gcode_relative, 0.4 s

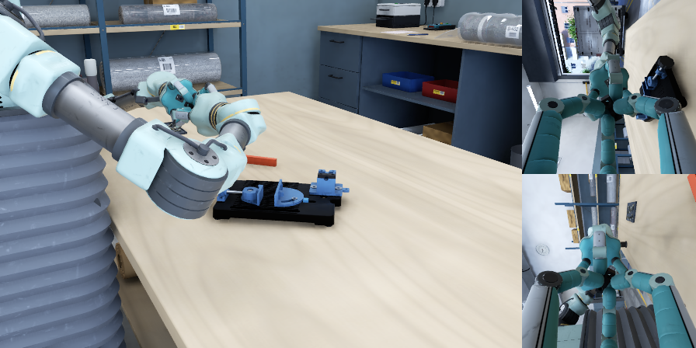R 434 2 175, -6 99 -10, -50 -11 -86, 10, tips 0 -16 132, 9 6 134, -11 7 132. L 438 -1 185, 0 -100 1, -50 -1 -87, 12, tips 0 15 132, 12 -8 131, -10 -8 131. Base. Camera 48 -1094 438, 43 84 -34, 89 -46 -1

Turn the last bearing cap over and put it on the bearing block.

T1 G91 G1 X0.0 Y0.0 Z0.0 A0.0 B0.0 C0.0 S0.0
T2 G91 G1 X0.0 Y0.0 Z0.0 A0.0 B0.0 C0.0 S18.7
T2 M100 (thumb) 0.0 4.5 1.1
T2 M100 (index) 3.7 -3.2 0.5
T2 M100 (middle) -3.1 -3.6 -0.5
